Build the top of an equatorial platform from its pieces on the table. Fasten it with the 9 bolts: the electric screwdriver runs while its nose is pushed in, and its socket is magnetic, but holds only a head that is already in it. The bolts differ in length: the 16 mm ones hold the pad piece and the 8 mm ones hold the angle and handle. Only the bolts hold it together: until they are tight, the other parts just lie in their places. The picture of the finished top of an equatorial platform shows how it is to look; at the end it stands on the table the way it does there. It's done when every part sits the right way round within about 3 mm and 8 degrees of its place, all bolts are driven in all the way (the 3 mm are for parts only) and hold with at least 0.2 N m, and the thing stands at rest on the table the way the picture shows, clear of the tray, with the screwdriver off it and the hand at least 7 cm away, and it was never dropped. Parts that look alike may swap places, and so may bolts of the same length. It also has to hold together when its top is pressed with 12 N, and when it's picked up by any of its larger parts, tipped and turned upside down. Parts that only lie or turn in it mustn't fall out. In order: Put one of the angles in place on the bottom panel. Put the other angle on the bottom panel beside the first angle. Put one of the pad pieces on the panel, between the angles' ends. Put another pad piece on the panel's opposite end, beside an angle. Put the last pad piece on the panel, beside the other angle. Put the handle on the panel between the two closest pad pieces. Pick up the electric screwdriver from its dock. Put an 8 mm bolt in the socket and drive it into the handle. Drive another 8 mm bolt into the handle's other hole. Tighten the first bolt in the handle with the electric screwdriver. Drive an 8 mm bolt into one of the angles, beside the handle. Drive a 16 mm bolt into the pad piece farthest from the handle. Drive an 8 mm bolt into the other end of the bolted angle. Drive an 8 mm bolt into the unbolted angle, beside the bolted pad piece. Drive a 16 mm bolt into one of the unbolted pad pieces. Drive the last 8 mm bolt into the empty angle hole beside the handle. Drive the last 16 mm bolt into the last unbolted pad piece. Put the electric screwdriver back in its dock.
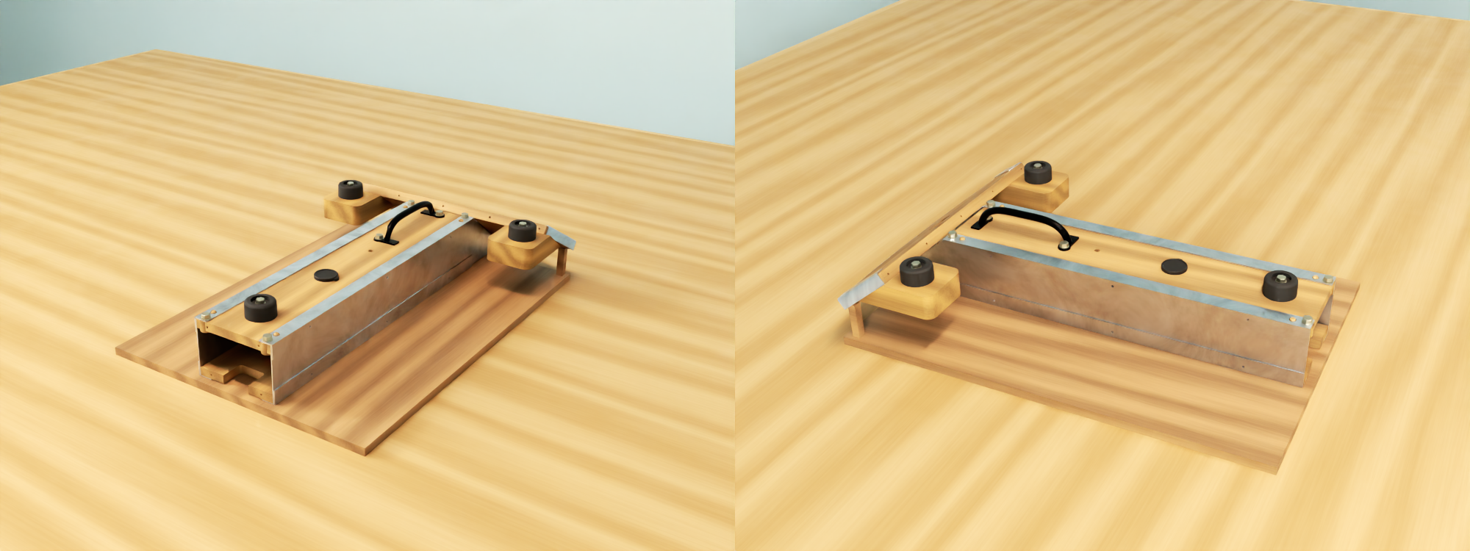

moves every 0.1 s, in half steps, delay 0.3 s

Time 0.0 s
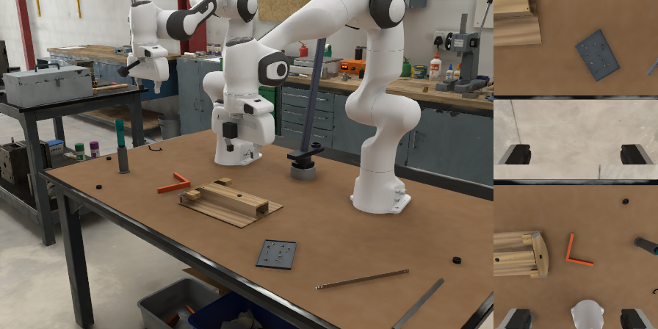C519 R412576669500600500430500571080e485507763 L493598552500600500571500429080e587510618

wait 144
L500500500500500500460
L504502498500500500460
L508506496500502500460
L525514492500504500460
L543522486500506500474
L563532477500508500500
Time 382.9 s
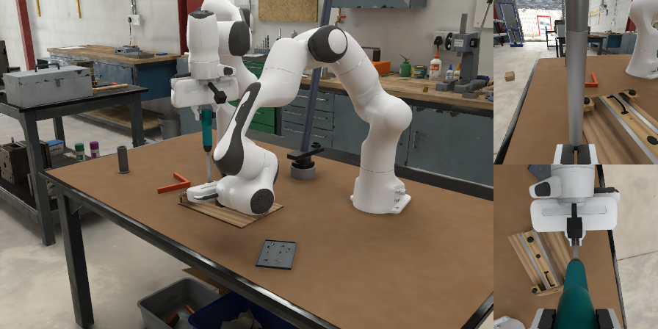C519 R467583593500600500413501450035e477521712 L467635593449514585585499552003e545538608

L500498500
hold
hold
hold
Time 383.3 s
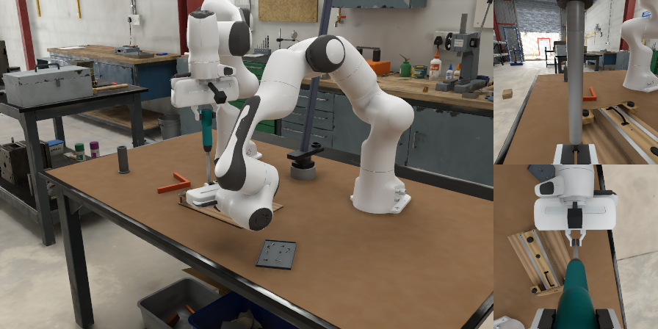C519 R467583593500600500413501450035e477521712 L467635594449500586586500551003e543543604

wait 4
L500498500500500500490
hold
hold
L499494502
L499492502
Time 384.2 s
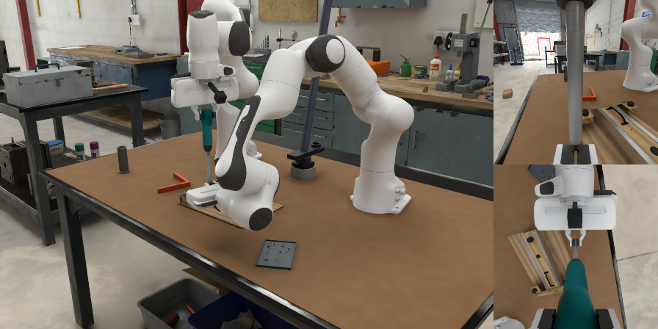C519 R467583593501600500413501450035e477521712 L467635593449500586586500551003e543542604

L499490502
L500490500
hold
L499494502502500501500
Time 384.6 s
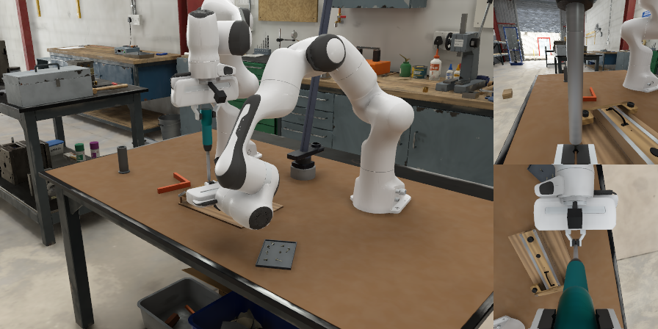C519 R467583593501600500413501450035e477521712 L467634594449500586586500551002e544542604

hold
L498500499
L500504497
L500506500
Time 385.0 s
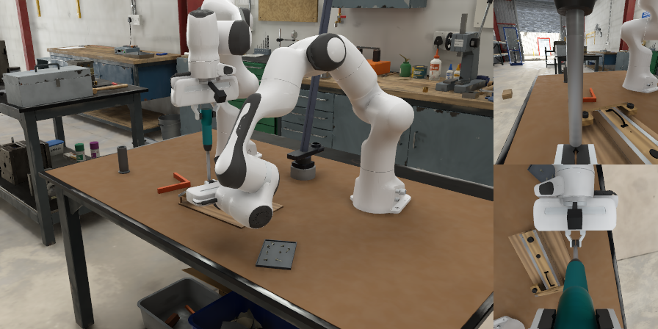C519 R467583593501600500413501450035e477521712 L467634594449500586586500551002e544542604

R500504500500500500500
hold
hold
hold
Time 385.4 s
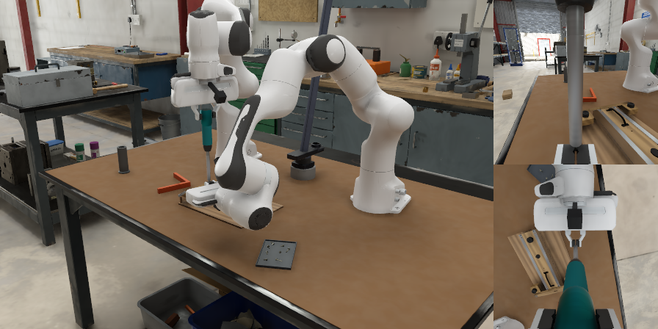C519 R467583593501600500413500450035e477521712 L467634594449499586586500551002e544542604

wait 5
L500498500500500500514
L500500500500500500507
hold
L503502497
L506504492
L513508482
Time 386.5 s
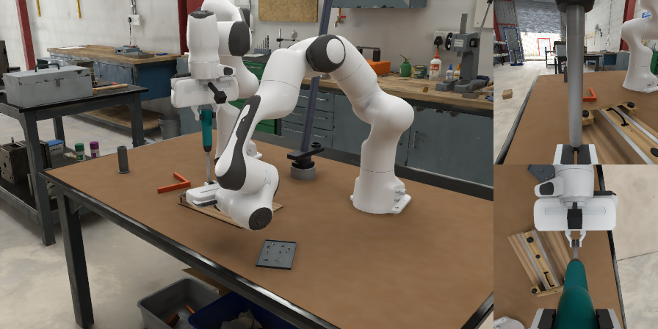C519 R467584593500600500413500450035e477521712 L467635594449499586586500551016e544542604

R499496502 L518508468e496512489
R499498502 L527510455
R500496500 L528508451
L525506458
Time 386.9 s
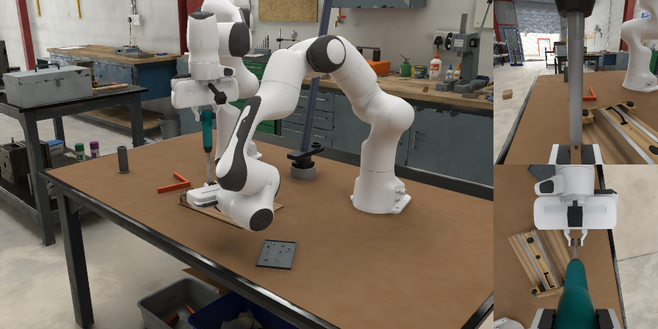C519 R467584592501600500413501450035e477521712 L468635592449499586586500551008e544543603

L514502477
L505500494
hold
L500500500
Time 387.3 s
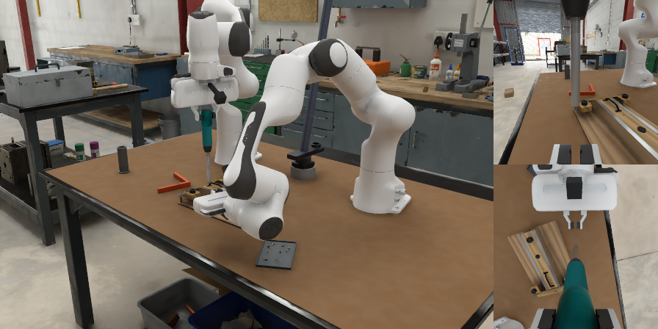C519 R467583593501600500413500450035e477521712 L474637583449500586586500551008e544546598

hold
hold
hold
hold
hold
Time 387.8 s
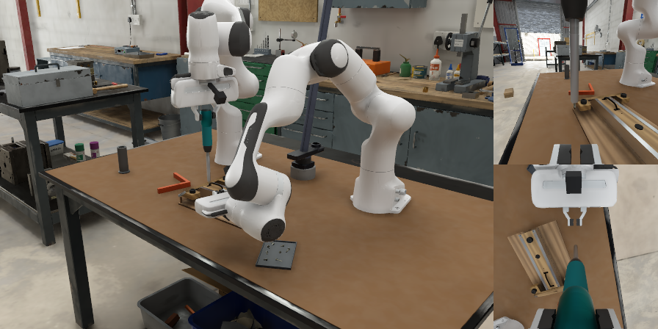C519 R467584593501600500413500450035e477521712 L474637582449499586586500551008e544546598

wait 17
R502498501
R502500507 L504500495496500499500
R504502517 L509502492487498500500
R506506536 L518504481470498498500
R510508560 L530508473454498496500
R512512583 L539508459440496494500e524442549
R513514597 L547510453430498491500
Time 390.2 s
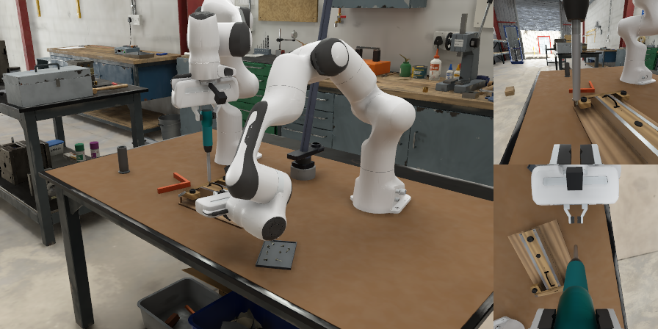C519 R467584594501600500413500450035e477520714 L475637581449503586586502551008e544545599

R514516602 L551510448423502486500
R515516601 L555510447422506482500
R513518600 L555510447424512476500
R512520596 L553510445426516473500e526466556
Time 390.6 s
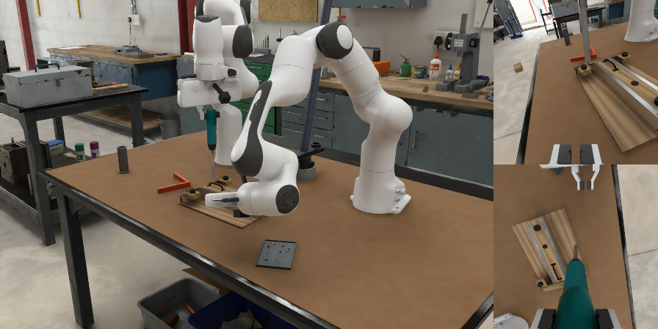C519 R470587610500600499413500450035e477512729 L483639573448538576585519549008e549534607

R510524579 L556512445430518468500
R508530559 L558512446434520463500
R505538535 L553514448441520461500
R502540517 L546516455448520462500e475516552
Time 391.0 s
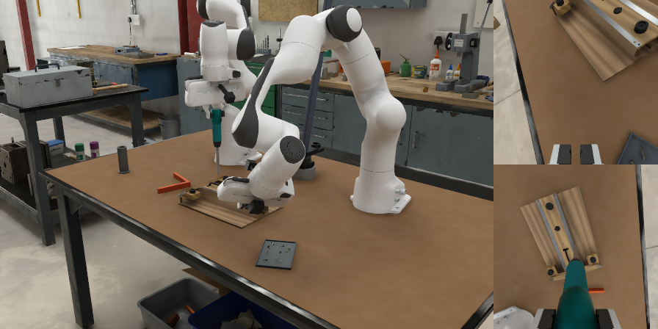C519 R473591631500600499413500450035e478507747 L495641561461579548592527529008e557524618

R501538506 L537526465460516470500
R502530501 L522536477471512479500
R500520500 L514548486483506486500
R498508499 L508556494
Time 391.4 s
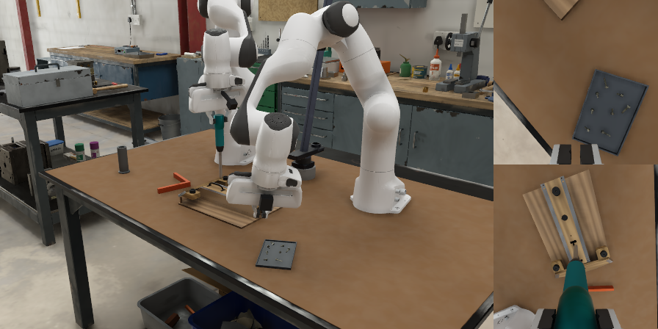C519 R474600640501600500413500450035e478507752 L507644550492599510600508504008e554525630

R498502499 L505560497
R500500500 L503558500
L500550500
L501540498
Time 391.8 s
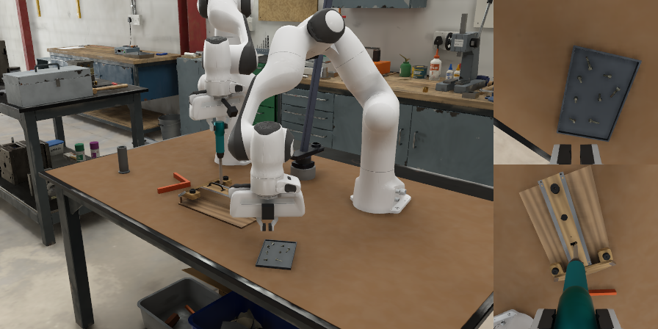C519 R474604640501600500413500450035e478507751 L510653547500600500600500500008e548530631

L500526500
L500514503
hold
hold
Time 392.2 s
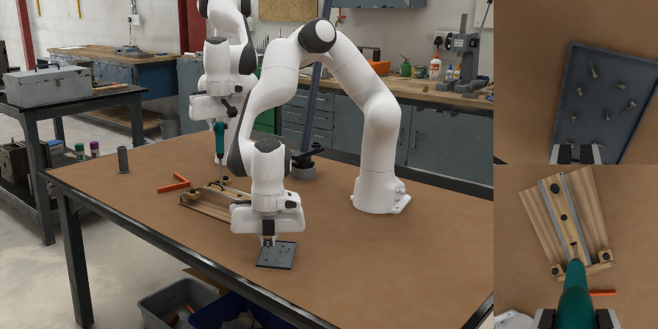C519 R474604640501600500413500450035e478507750 L510664547500600500600500500008e543536627

hold
hold
hold
hold
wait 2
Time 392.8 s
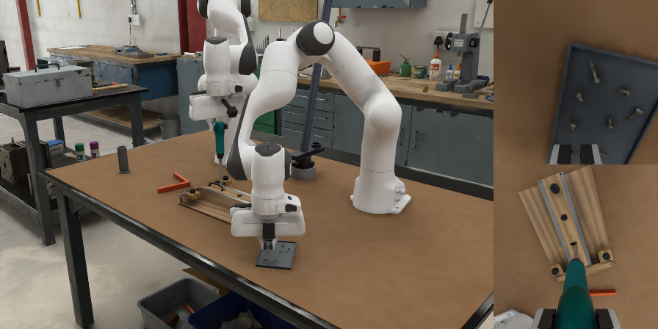C519 R474604640501600500413500450035e478507750 L510665547500600500600500500008e542537627

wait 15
L500502500
R501500498 L498508499498502499500e493510505
R503502497 L498514499
R501508498 L500520500500504500500
R500512500 L500520500499504502500
R500514500 L498516499
R500510500 L497510500500502500500
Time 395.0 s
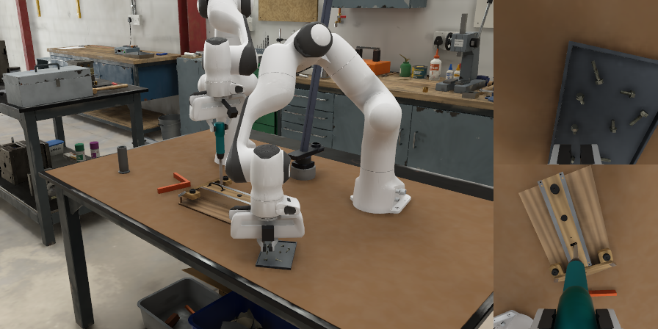C519 R474605640501600500413500450035e478507750 L510667547501600500600499499008e541538627

R500506500
R500502500
hold
L500500500
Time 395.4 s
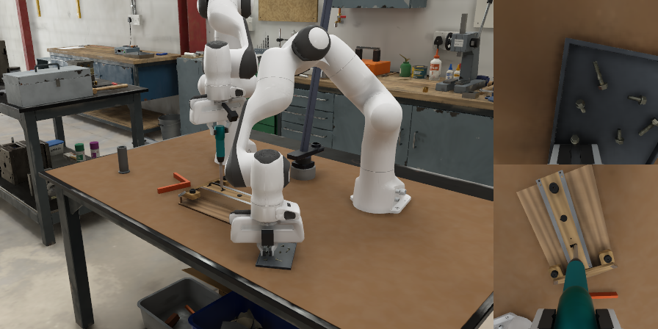C519 R474608640501600500413500450035e478507749 L510670547500600499600500497008e539540626

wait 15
L500500500500500500492
hold
hold
hold
R500502500
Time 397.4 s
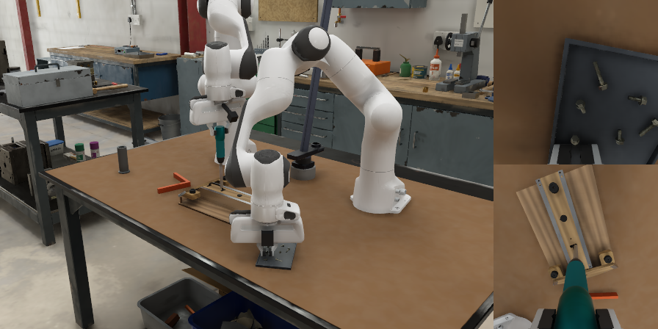C519 R474608640501600500413500450035e478507748 L509670547500600499600500497002e539541626

hold
hold
hold
hold
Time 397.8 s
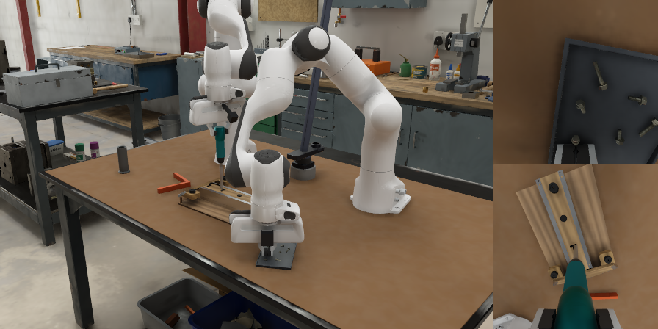C519 R474608640501600500413500450035e478507748 L509670547500600499600500497002e539541626

hold
R499498502
R499500502
R500502500
R500502500
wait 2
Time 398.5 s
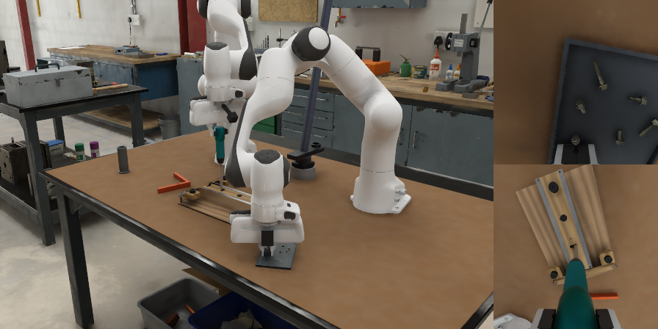C519 R474609640501600500413500450035e478507748 L509670547500600499600500497002e539541626

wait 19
R500500500
R500504500 L500498500
R499506502 L500492500
R499508502 L500482500
R497510503 L502470501
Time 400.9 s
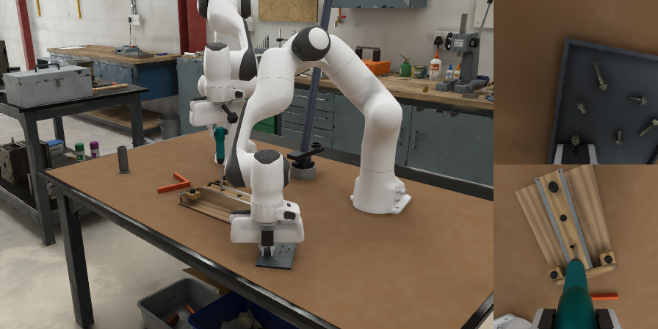C519 R474609640501600500413500450035e478507748 L509670547500600499600500497002e539540626

R500510503 L500452500
R500510503 L497436500e530464520
L497424500
L496424505504498501500
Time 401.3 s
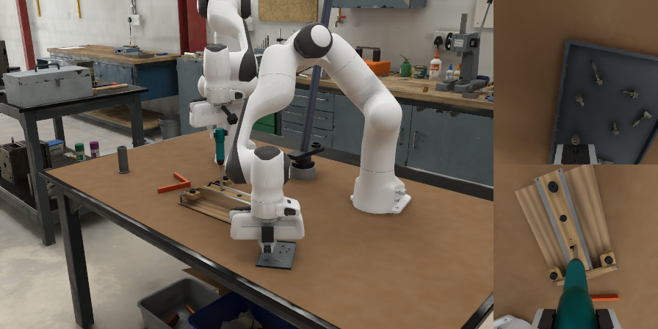C519 R474610640501600500413501450035e478507748 L510666547500600499600500497002e543536628

L490428509511496506500
L478440521521490512500
L463454535532484521500e539470478
L450470547545478527500
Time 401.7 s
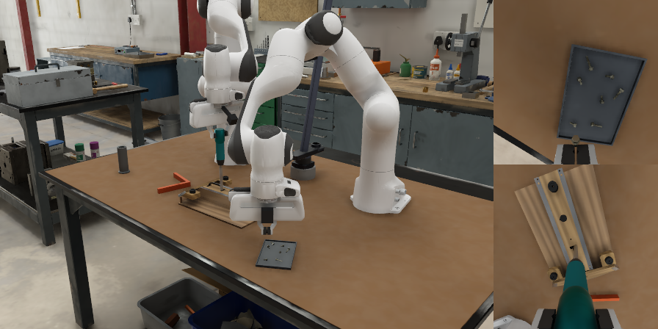C519 R474610640501600500413501450035e478507748 L509652547499600500600501497002e549529630

R499504502502496501500 L440482557557474532500
R499502502502494501500 L436490561565472531500
R499500502502494501500 L435492563569476529500
R499498502502494501500 L436492561572480523500e469532456
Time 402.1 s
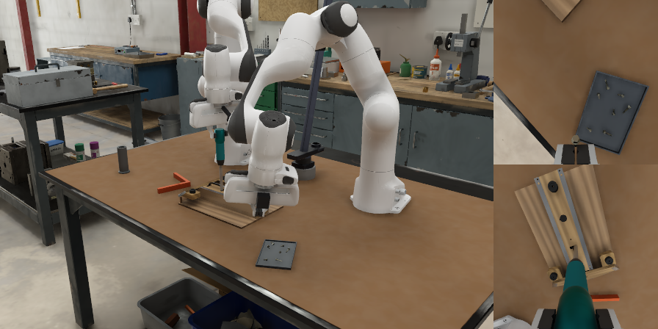C519 R474610640501600499413501450035e478507748 L502642554485597520599513510002e557522627

R500494500 L436490558572484516500
R499490502 L439492558572488510500
R500482500 L444494555569490508500
R497476500 L452496551557494506500
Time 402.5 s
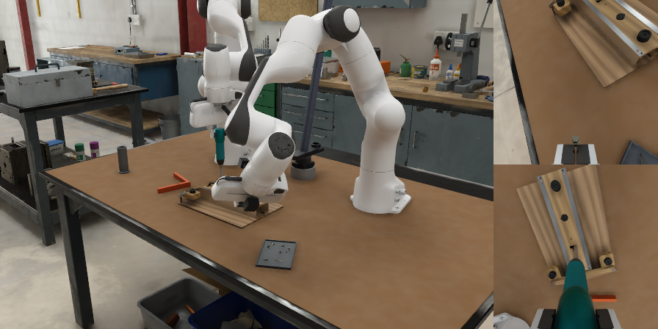C519 R474610640501600500416501446035e478507748 L489640567461573557591520536002e555526617

R500472500 L460498548540496505500
R500472500 L468498541524496502500e484520497
R501476498 L477500530512498502500
R501482498 L486500520504500501500
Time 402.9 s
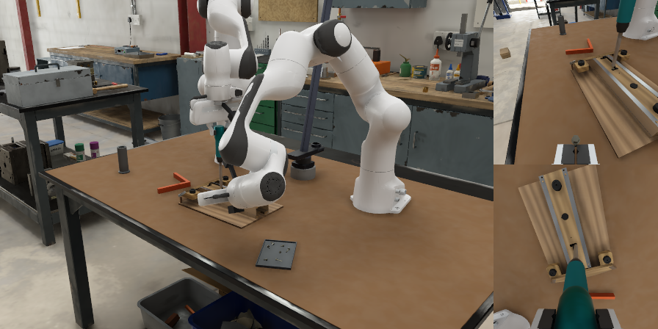C519 R474607640500600500416501446035e478507749 L477639579454538580588504548002e548535609

L495502509
hold
R500498500 L500502500
hold
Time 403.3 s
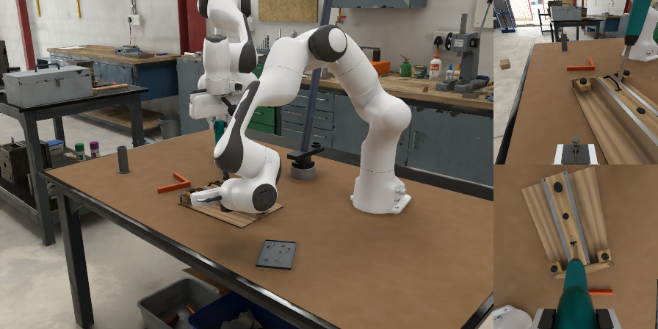C519 R474602640500600500416501446035e478507751 L472638586453528584587499549002e545537609

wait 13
R500492500
R500484500
R501468498
R501456496
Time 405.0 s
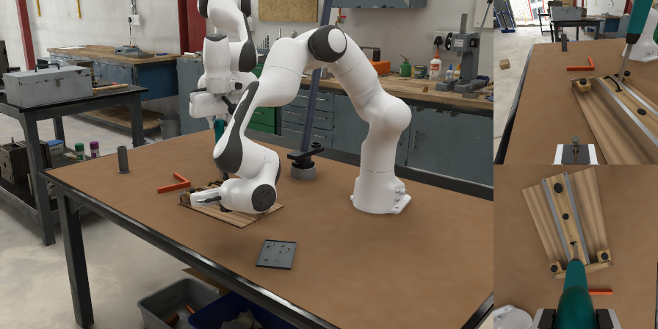C519 R474602640500600500416501446035e478507751 L472639586453528583587499549002e545537609

R498446483
R494444466
R490456443500502500500
R487472422
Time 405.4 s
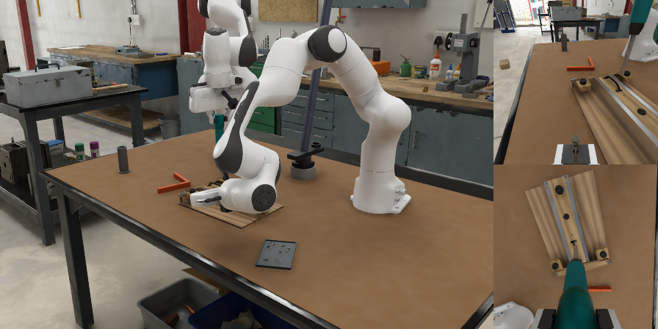C519 R474595639500600500416500446035e478507753 L472638586453528583587499549002e545537609

R486486408500504500500
R487488400
R488490399499504502500
R488490399497504500500
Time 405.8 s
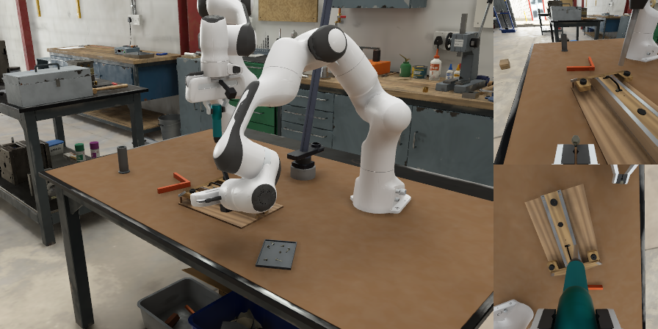C519 R472587626501600501415501447035e478509740 L472639586453528583587499549002e545537609

R489490407
R490488419497502500500
R493490440499502502500
R495494459
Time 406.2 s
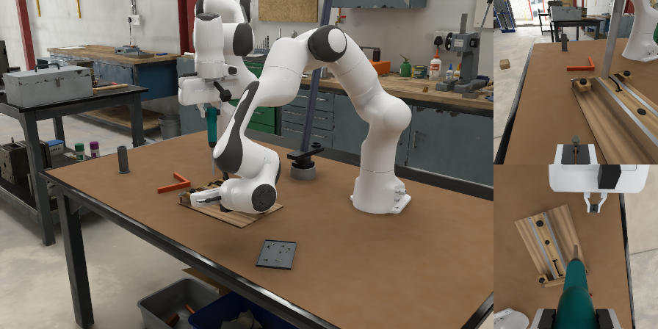C519 R470585607500600501414501449035e477514726 L472639586453528583587499549002e545537609

R497496479
hold
R500498500
hold
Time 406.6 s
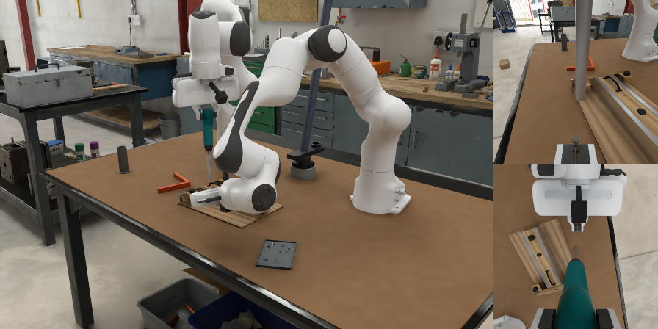C519 R468583593500600500413500450035e476521713 L472639586453528583587499549002e545537609

R500498500
hold
hold
hold
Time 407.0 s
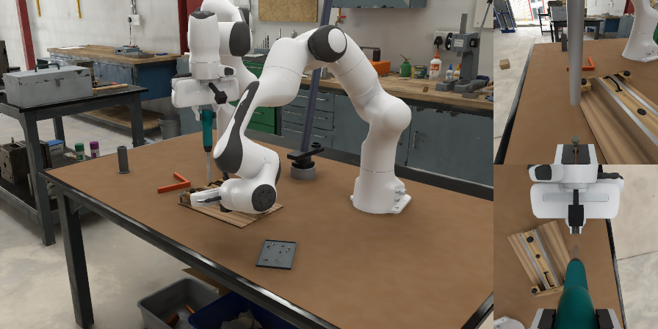C519 R467584593500600500413500450035e476521713 L472639586453528583587499549002e545537609

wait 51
L497498503500500500509
L492498509
L489496517497500500500
L487494525496502499500
L485492527496502499500
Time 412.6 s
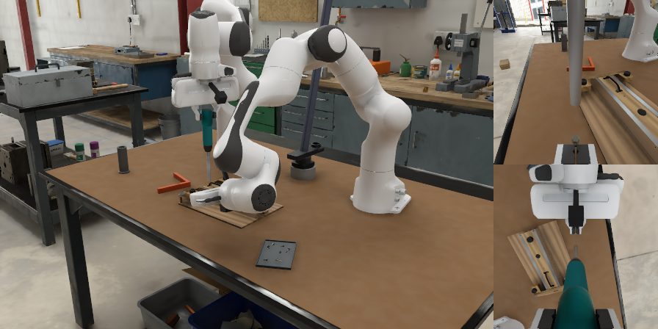C519 R467583593500600500413500450035e476521713 L471638587453528583587499549002e545537609

L488492524
L493494512
L497494503500500500509
hold
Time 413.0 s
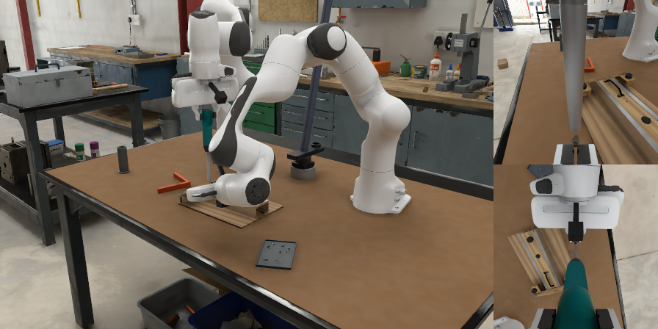C519 R468583593500600500413500450035e476521713 L468637592454530583587500548003e546535612

hold
hold
L500500500
hold
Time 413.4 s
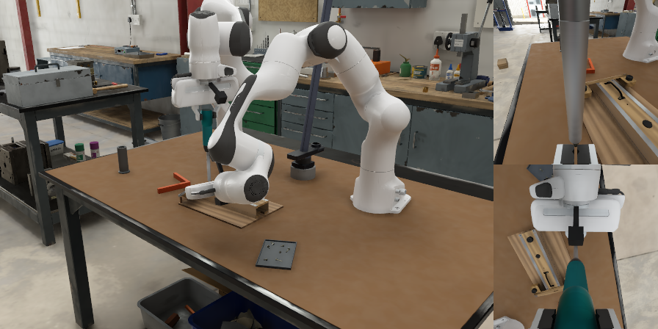C519 R467583593500600500413500450035e476521713 L468636593454530583587500548003e546535613

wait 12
L499500502
L499502502502498501500
hold
hold
hold
hold
hold
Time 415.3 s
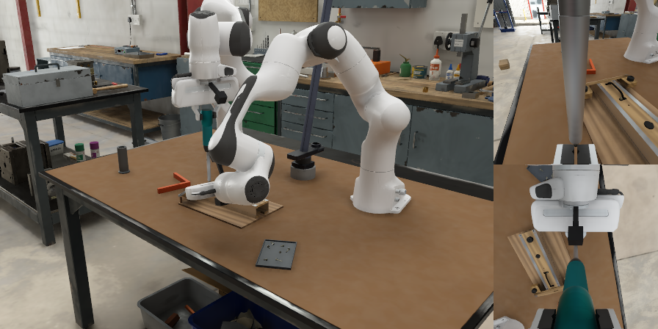C519 R467583593500600500413500450035e476521713 L468637593453530583587500549003e546535613

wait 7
L500496500
L500494500
L500494500
L500496500
L500494500
L500494500
L500496500
